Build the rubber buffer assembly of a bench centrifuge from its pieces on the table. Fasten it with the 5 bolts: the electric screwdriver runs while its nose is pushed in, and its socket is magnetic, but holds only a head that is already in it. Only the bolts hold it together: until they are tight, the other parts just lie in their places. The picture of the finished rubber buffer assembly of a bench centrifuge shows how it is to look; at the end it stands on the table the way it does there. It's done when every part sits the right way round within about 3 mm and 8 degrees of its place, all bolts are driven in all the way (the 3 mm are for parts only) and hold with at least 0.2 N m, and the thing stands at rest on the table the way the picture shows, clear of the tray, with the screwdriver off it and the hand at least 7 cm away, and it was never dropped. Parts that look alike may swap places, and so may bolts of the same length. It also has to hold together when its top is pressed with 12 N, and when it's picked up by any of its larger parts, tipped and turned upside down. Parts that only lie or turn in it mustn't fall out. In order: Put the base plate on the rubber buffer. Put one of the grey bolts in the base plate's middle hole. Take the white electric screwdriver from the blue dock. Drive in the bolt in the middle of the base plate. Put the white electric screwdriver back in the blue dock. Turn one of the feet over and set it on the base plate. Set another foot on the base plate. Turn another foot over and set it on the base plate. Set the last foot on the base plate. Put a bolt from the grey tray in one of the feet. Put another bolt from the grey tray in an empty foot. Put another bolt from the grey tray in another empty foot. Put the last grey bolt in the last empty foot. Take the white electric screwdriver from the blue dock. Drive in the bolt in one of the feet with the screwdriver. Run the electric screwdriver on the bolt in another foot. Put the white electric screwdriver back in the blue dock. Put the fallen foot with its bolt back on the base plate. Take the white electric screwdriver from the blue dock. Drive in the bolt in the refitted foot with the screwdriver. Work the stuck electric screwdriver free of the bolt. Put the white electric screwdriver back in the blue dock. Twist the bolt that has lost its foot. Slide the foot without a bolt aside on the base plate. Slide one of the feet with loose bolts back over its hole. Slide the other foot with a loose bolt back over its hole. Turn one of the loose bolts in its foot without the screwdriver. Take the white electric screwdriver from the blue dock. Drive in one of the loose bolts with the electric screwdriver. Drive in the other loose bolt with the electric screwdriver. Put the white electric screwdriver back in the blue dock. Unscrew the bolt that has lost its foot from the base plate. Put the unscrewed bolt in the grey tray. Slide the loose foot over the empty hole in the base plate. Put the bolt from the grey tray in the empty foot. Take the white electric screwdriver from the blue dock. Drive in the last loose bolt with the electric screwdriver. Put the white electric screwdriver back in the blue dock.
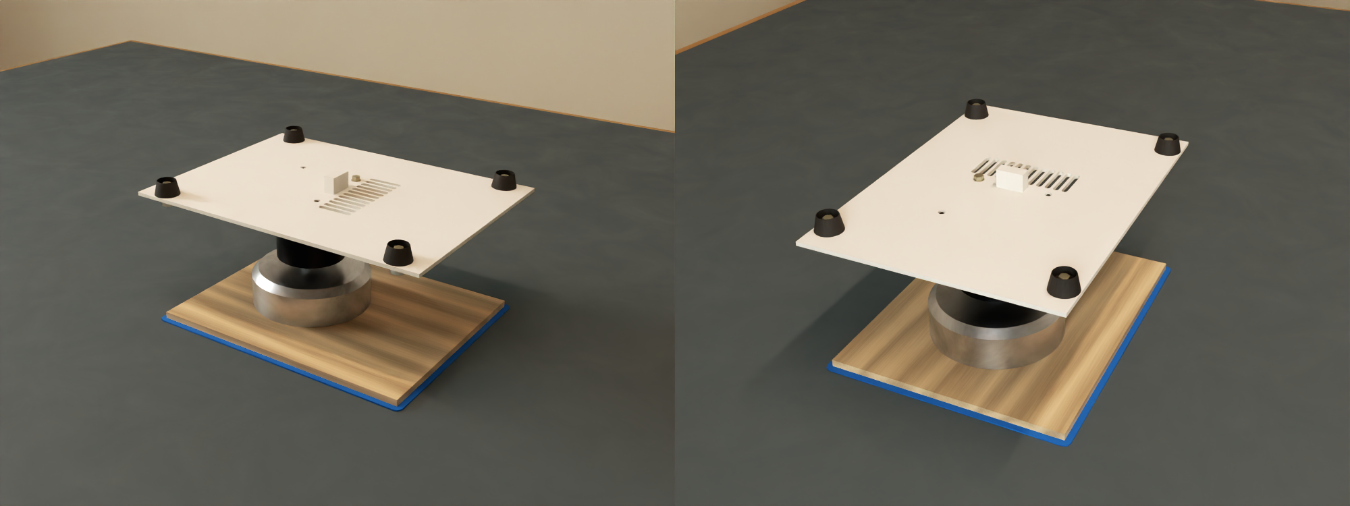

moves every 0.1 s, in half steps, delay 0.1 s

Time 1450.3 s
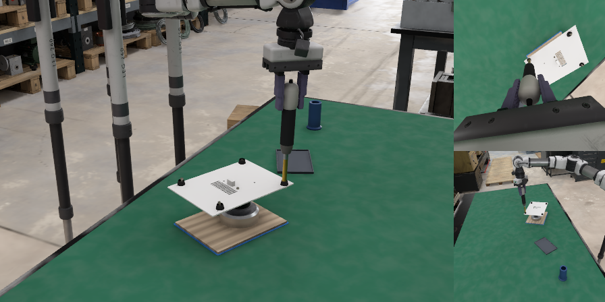C524 R528602531497600498405497469034e458554585

hold
hold
hold
hold
hold
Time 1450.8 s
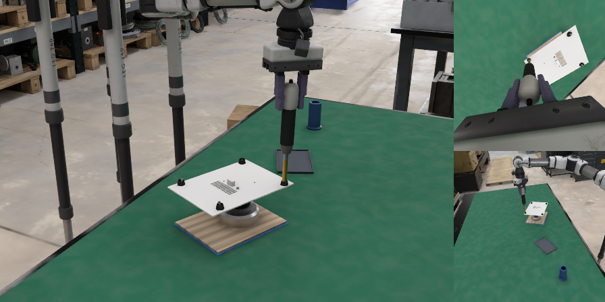C524 R528602531497600498405497469034e458554585

hold
hold
hold
hold
hold
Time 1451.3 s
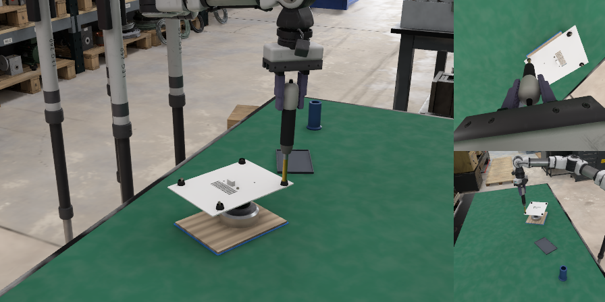C524 R528602531497600498405496469034e458554585

hold
hold
hold
hold
hold
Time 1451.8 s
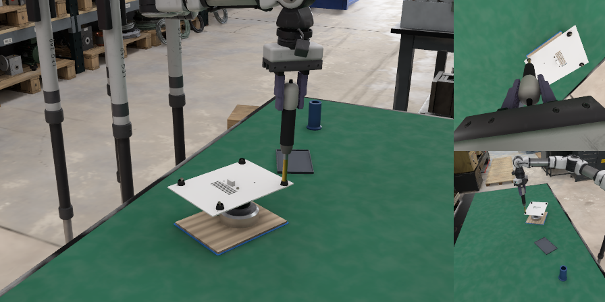C524 R528602531497600498405497469034e458554585

hold
hold
hold
hold
hold
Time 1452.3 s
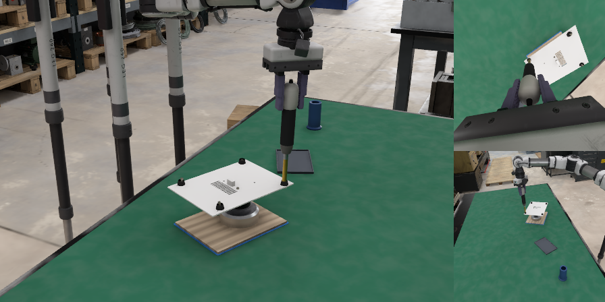C524 R528602531497600498405496469034e458554585

hold
hold
hold
hold
hold
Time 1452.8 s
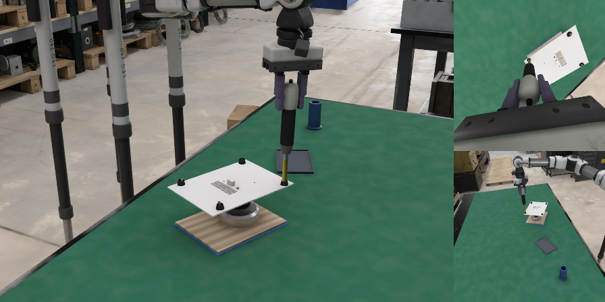C524 R528602531497600498405496469034e458554585

hold
hold
hold
hold
hold
